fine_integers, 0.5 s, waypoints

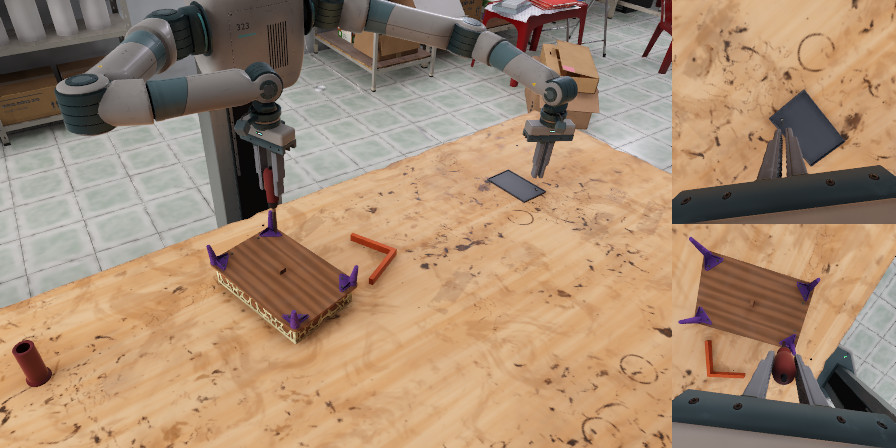R 492 -185 969, 0 0 -100, -94 -34 0, 35. L 661 607 815, 0 0 -100, -52 -86 0, 7. Base. Camera 1458 -644 1684, -66 44 -62, 55 83 0
49196,-18526,96907,25724,-18008,35,3523,66133,60671,81549,30249,-8430,57,694,0,0,0

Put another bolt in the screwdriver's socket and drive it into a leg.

49219,-18547,96584,25722,-18007,47,0,66125,60673,81557,30250,-8432,60,847,0,-1,-3
